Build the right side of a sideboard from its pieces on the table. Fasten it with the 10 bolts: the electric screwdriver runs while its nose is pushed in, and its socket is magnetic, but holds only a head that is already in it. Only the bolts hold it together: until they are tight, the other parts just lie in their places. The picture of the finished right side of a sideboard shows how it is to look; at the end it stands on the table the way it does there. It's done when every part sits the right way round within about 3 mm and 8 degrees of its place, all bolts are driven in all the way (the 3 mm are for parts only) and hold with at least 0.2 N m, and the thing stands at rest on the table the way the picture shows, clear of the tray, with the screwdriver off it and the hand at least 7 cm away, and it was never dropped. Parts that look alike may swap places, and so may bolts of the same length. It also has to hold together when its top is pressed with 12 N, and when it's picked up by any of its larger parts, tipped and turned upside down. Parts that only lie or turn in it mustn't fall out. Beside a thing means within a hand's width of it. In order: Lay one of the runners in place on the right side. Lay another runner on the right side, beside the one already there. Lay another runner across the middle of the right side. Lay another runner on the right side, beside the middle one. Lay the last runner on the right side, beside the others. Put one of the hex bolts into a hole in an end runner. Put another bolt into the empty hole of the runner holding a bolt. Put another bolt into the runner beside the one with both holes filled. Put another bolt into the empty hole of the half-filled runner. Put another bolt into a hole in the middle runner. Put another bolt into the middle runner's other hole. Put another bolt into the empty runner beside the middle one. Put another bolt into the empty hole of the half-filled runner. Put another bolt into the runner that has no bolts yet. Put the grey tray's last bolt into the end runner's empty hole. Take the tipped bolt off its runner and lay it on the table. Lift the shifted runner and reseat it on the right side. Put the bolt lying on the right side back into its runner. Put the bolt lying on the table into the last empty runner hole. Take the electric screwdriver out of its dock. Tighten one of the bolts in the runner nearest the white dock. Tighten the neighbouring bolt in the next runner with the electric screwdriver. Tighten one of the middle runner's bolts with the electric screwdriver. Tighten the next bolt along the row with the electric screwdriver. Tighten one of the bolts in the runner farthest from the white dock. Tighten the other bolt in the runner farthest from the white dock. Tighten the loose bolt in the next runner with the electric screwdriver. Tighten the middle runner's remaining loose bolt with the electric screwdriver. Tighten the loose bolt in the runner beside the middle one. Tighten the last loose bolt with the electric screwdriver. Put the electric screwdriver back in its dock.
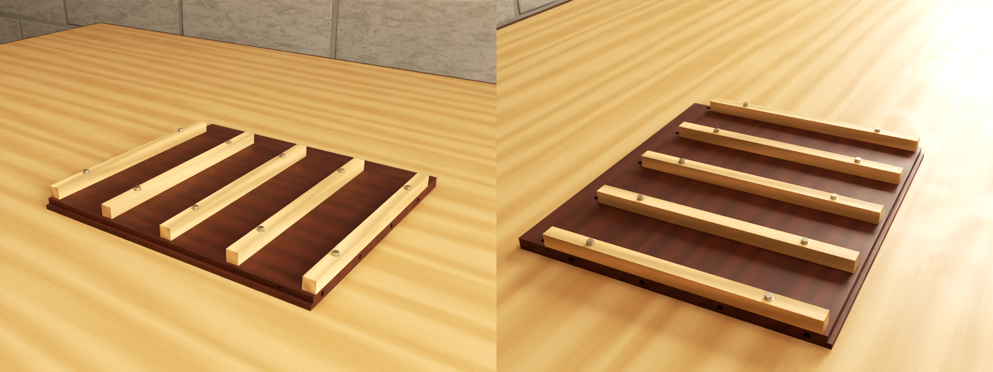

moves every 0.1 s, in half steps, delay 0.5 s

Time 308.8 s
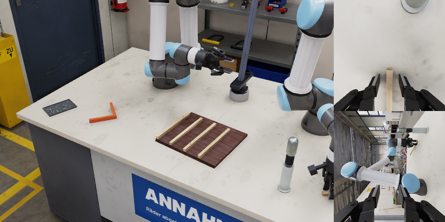C532 R565682627580500440500600500042 L643753507500600501496499600015

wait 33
R497498495502500503500 L500486500
R494496490504498507500 L498468501
R490494483504496511500 L493448511498504501500
R487494478507494516500 L484434524498510504500
R485494474510494517500 L470434543495520508500
R482494474511496519500 L456444563494528513500
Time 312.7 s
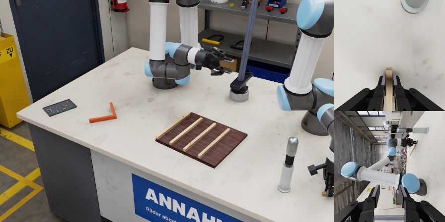C532 R565682626580501440499600501042 L643752507500600501496499600012

R482494474510496520500 L446454574492530514500
R480494475510496520500 L443456576492532514500
R479496473512496521500 L443460576493534516500
R477494469512496523500 L441462577492534518500
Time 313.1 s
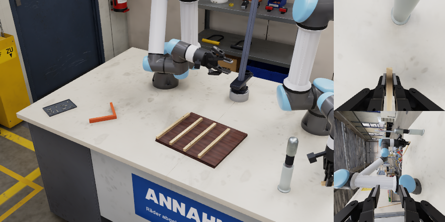C532 R562681621582512444489599505042 L639739512496600498504502600012

R477494465513494525500 L438464579492532518500
R475496461515494529500 L438466579492532518500
R470496457515494533500 L436466580492534518500
R466496458516492535500 L435466578493532520500
